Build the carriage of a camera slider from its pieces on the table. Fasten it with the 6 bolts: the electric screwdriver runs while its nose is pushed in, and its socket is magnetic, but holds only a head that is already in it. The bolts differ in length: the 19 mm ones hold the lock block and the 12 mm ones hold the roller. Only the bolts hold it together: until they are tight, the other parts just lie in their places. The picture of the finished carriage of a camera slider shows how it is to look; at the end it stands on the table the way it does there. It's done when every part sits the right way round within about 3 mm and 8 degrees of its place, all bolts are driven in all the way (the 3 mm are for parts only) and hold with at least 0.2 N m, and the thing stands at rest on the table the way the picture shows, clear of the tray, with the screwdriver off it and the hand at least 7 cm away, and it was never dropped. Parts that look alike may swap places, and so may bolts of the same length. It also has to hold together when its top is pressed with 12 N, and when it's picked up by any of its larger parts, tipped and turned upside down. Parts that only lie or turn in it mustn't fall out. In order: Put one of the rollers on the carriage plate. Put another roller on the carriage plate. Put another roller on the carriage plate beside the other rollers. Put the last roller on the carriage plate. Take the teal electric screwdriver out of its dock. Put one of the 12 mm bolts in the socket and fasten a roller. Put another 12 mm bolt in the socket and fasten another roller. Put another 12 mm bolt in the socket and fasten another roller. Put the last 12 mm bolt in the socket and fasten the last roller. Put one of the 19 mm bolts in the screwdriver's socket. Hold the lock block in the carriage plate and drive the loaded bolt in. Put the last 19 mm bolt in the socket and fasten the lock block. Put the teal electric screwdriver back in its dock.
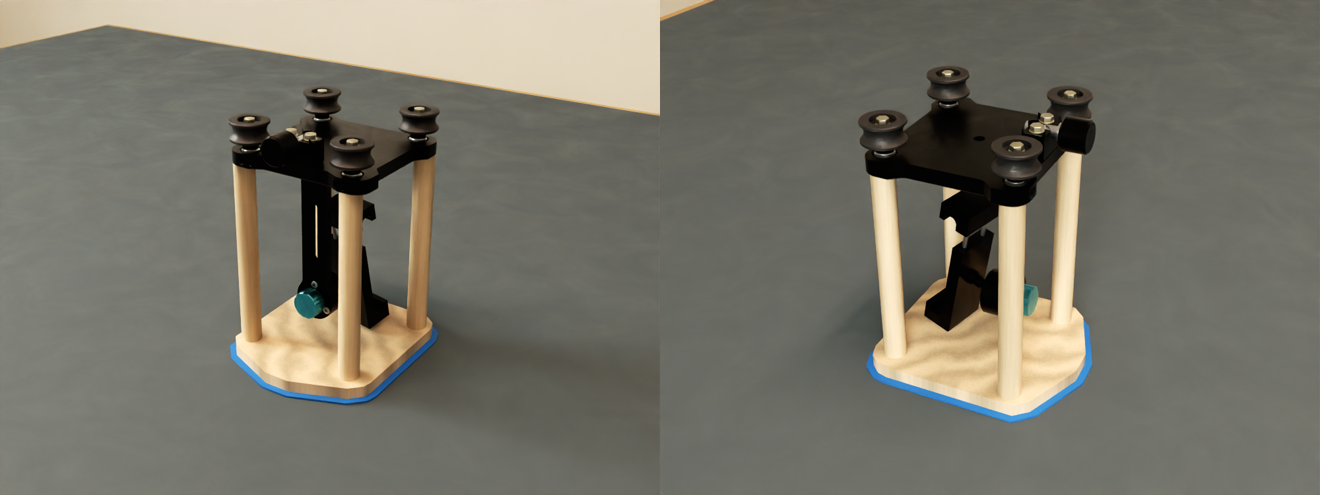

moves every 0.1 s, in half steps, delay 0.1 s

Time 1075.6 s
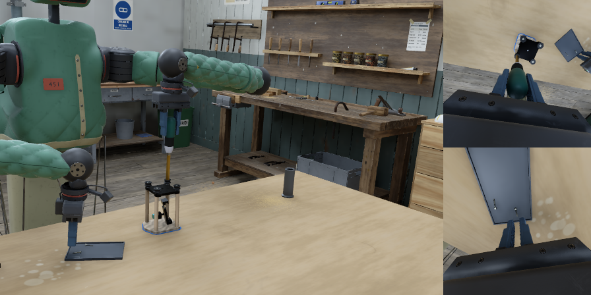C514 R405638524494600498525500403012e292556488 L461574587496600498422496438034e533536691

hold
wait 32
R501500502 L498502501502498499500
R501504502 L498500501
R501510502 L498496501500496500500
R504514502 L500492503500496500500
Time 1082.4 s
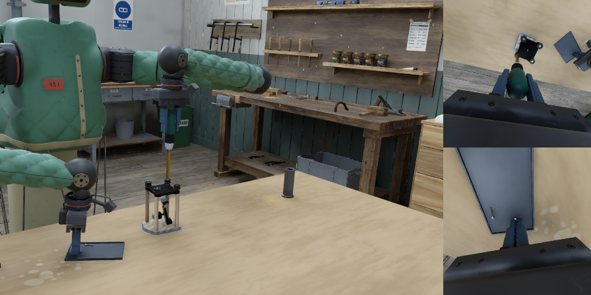C514 R407644524494600499525500403002e294559488 L461571587497600499424496435034e533535690

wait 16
R498496501
R498494501 L498494501
R498488501 L498492501
R500482500 L498488501
R502476503502498496500 L496486498
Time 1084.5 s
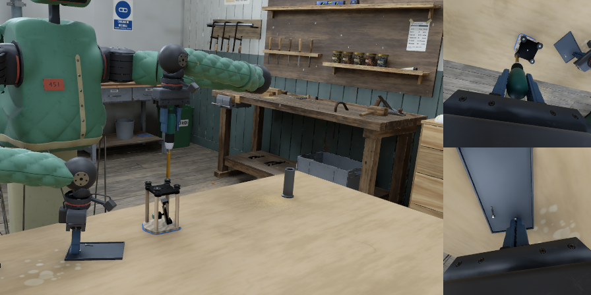C514 R407643524494600499525500403002e294559488 L461571587497600499424496435034e533535690

R508468507507496490500 L491484492
R512462513515494479500 L483482480
R521456522527488465500 L470482463
R529452526534484452500 L458484446
R536448528541480440500 L449484431500502500500
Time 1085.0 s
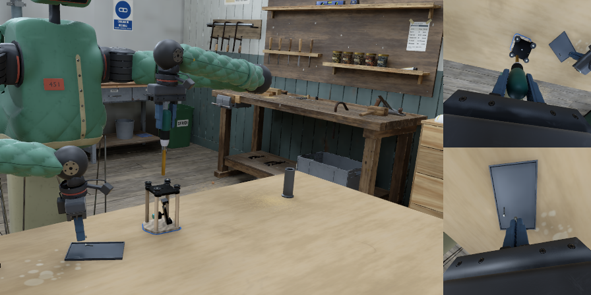C514 R411635526508599510531507405002e286558489 L458568582496600499424496435034e532533683

R539444533542480432500e424528521 L443482423
R540444535539482429500 L443480423499502498500e474490390
R540444535538484430500e448556531 L444482424
R538448534535486432500 L448482429
R534450530530490436500e479568535 L455482436500502500500
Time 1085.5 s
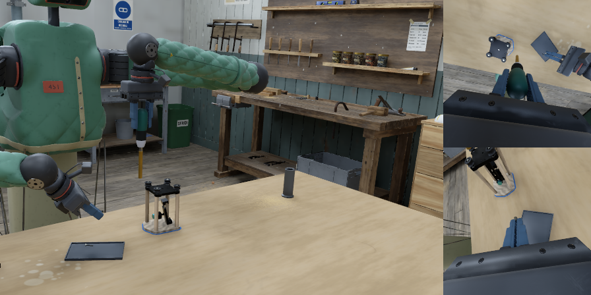C514 R423619536558564551557513419002e267567495 L442563559497600499423497436034e526530655

R532460531525494439500e490580534 L456490440500502500500
R532456526523496443500e501576532 L457488442e466508426
R527466523520498456500 L466494453
R518476514513500471500 L478500469
R509486513507500482500 L488506487
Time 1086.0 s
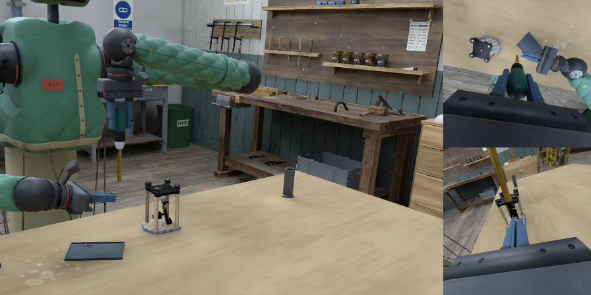C514 R430610542575522563564501423002e263583503 L432562545497600499422498437034e518529635

L496508498
L500506503
L500502503
hold
hold
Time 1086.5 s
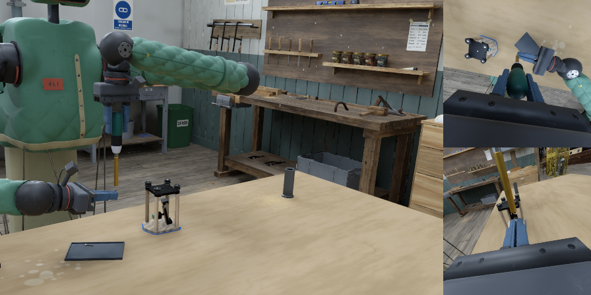C514 R431609543576514563564498423002e263589506 L430564542497600499422497437034e517530633

L498496504
hold
hold
hold
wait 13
L500500503
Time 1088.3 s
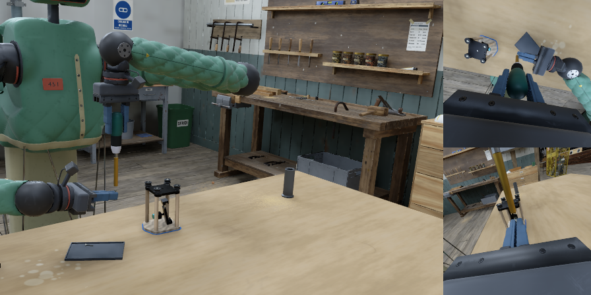C514 R431609543576514563564498423002e263589506 L430565542497600499422497437034e517530633

L500504503
L500506503
L500504503
L500504503
hold
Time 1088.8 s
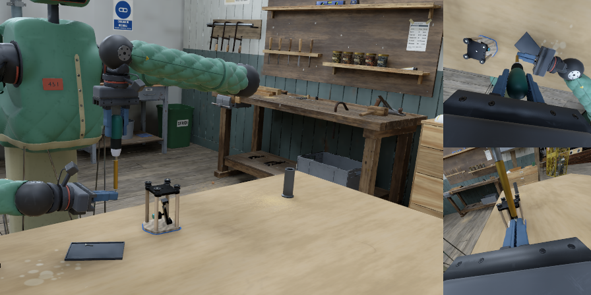C514 R431609543576514563564498423002e263589506 L430567542497600499422497437034e517531633

L500500503
L501500504
L501500504
L500500503
L500496503
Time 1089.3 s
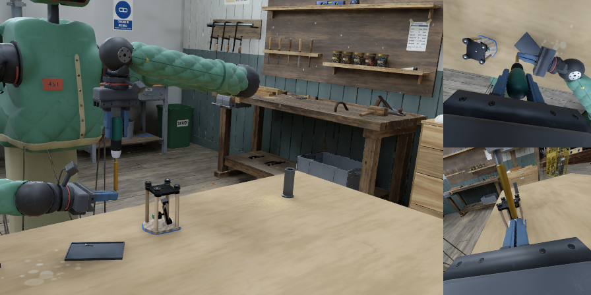C514 R431609543576514563564498423002e263589506 L430568542497600499422497437034e517532633

hold
hold
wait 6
L498498501
L497498500
L502498499
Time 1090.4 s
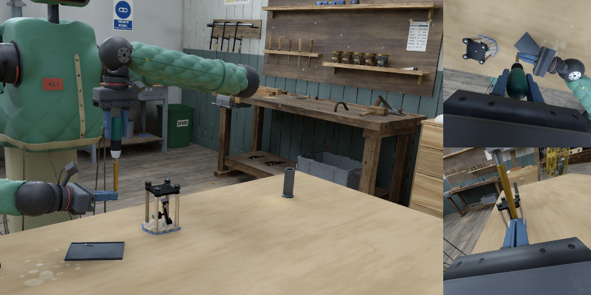C514 R431609543576514563564498423002e263589506 L430568542497600499422497437034e516532633

L505498504
L506496508
L503496510499510498500
L497496510500528497500
L494496505500542497500
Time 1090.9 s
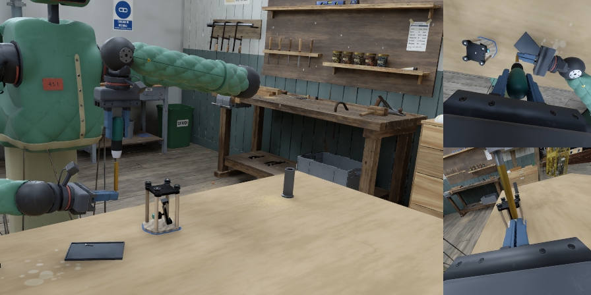C514 R431609543576514563564498423002e263589506 L430568543497600498419496442034e517533634

L493496500502550499500
L498498497503556500500
L503498498501556502500
L506496501501554502500
L506496505500554500500e500502500
